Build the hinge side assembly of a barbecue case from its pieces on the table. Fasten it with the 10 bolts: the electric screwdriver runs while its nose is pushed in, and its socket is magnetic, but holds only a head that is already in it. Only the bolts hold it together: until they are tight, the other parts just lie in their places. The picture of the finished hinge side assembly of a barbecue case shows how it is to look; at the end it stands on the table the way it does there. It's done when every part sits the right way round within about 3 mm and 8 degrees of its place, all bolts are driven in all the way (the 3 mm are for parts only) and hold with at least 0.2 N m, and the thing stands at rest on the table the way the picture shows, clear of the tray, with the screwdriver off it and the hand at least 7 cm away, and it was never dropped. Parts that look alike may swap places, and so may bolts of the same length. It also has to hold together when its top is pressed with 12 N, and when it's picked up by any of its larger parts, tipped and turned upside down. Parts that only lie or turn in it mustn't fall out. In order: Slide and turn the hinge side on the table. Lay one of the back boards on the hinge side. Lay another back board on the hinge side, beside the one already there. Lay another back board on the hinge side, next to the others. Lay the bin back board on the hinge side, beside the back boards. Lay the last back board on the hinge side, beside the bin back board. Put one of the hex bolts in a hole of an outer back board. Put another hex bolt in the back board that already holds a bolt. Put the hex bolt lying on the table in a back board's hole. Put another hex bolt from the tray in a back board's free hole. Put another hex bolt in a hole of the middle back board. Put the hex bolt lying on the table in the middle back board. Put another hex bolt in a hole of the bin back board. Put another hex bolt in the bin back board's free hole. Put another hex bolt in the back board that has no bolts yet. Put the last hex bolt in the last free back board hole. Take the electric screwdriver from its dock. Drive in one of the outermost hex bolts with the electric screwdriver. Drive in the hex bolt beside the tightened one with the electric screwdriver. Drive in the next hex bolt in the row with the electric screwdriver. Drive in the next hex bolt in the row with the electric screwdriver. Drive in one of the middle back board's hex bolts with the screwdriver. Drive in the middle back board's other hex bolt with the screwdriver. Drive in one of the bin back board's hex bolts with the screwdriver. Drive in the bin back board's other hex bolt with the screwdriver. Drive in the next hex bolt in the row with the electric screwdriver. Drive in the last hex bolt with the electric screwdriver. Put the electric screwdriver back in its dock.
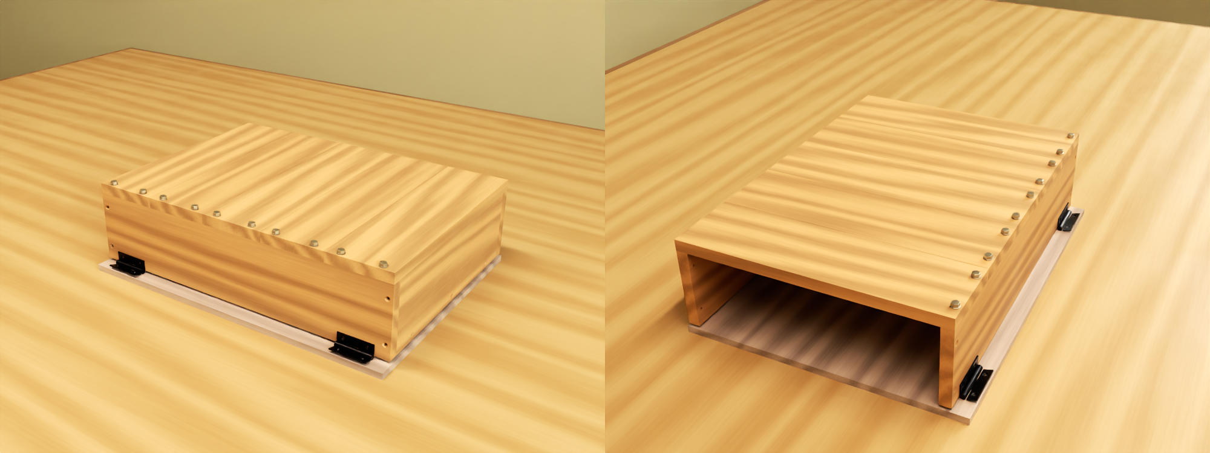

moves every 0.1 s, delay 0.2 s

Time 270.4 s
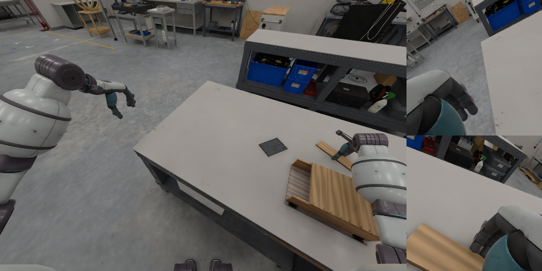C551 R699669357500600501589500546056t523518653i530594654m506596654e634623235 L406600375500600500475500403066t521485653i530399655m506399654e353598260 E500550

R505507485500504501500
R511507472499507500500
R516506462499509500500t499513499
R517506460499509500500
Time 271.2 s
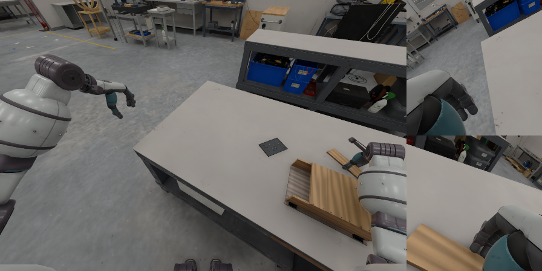C550 R707669337500600502595500531057t522518653i530594654m506596654e627630227 L406600375500600500475500403066t521485653i530399655m506399654e352598261 E500550

R517506461498509500500t499514498
R517506461498509500500
R516505461499510500500
R515505461499510500500
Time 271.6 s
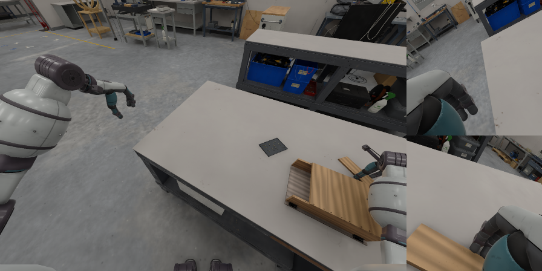C550 R714669322500600502598500520056t522518653i530594654m506596654e626631219 L406600375500600500475500403066t521485653i530399655m506399654e352598261 E500550

R513506461499509500500
R511506461499508500500
R507505460499508501500
R503505458499507501500
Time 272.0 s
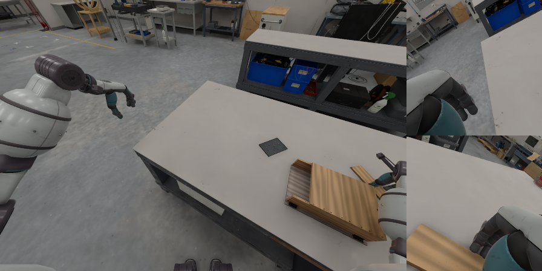C551 R719669308500600502600500508056t522518653i530594654m506596654e624632212 L406600375500600500475500403066t521485653i530399655m506399654e353598260 E500550

R498506458499507500500
R496506458499507500500
R495505458499507501500
R495505458498506501500
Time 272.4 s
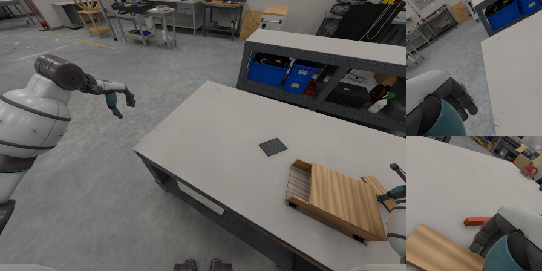C551 R719669292501600502600500499056t522518653i530594654m506596654e620635203 L406600375500600500475500403066t521485653i530399655m506399654e352598260 E500550

R495506458499506501500
R495506458499506501500
R495505458499507501500
R495505457499507501500
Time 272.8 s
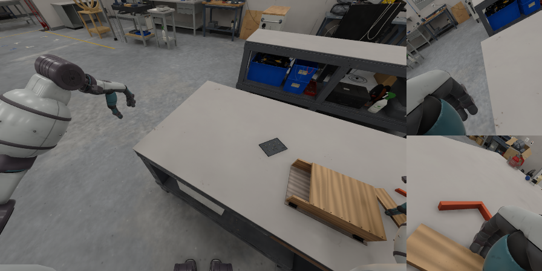C551 R717669276500600502600500491056t522518653i530594654m506596654e614637193 L406600375500600500475500403066t521485653i530399655m506399654e352598260 E500550

R495505458499506500500
R495505458499506500500
R495505458499507501500
R495505458499507501500
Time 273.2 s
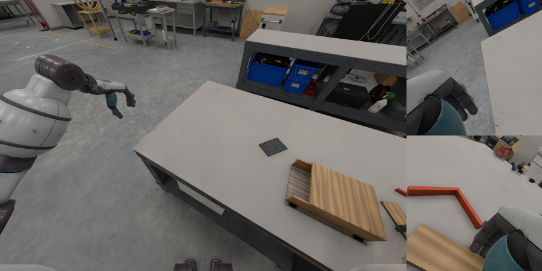C551 R716669261501600502598500483056t522518653i530594654m506596654e607638185 L406600375500600500475500403066t521485653i530399655m506399654e352598260 E500550

R495505458499506501500
R495505458499506501500
R495505457499507501500
R495505458499507500500
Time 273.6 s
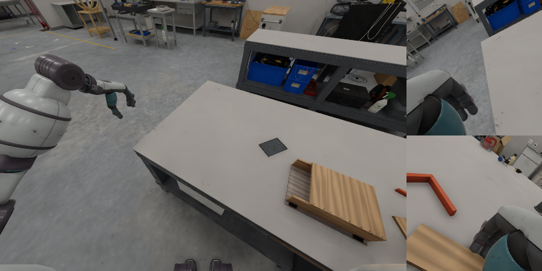C551 R714669245500600502597500474056t522518653i530594654m506596654e601639177 L406600375500600500475500403066t521485653i530399655m506399654e352598260 E500550

R495505458499506500500
R495505457499506501500
R495505457499506501500
R495505458499507501500t498514498
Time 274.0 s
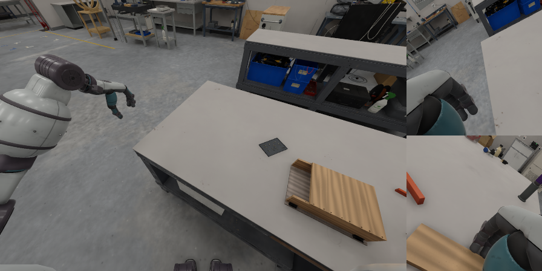C551 R712669229501600502594500467056t522518653i530594654m506596654e594639171 L406600375500600500475500403066t521485653i530399655m506399654e352598260 E500550

R495505458499507501500t498514499m500495500
R495505458499506500500
R494505457499506500500
R494505457499507501500
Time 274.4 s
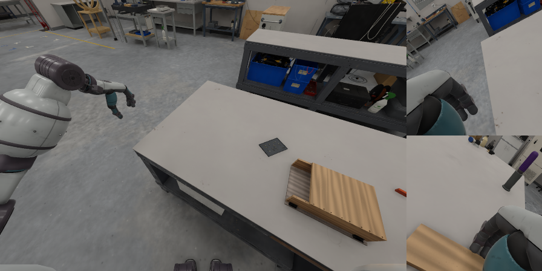C551 R710669213501600501591500459056t521518653i530594654m506595655e588638165 L406600375500600500475500403066t521485653i530399655m506399654e352598260 E500550

R495505462500506501500
R496505467500505501500t499515498
R497505475499504500500m500496499
R498505482
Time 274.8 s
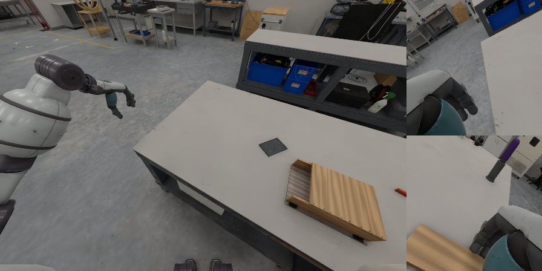C551 R709669199500600502588500452056t521518653i530593654m506595655e583637160 L406600375500600500475500403066t521485653i530399655m506399654e352598260 E500550

R498504490
R499504494
hold
hold
